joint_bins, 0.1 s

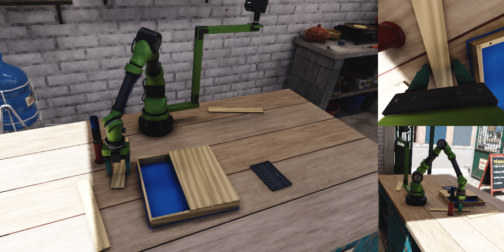R joints 19 29 -26 121 12 40 -56, 266 -230 15, 0 0 -100, 26 97 0, 60. Camera 1088 -319 751, -76 35 -55, 39 92 5

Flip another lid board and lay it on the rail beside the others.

128 128 128 128 128 128 128 53
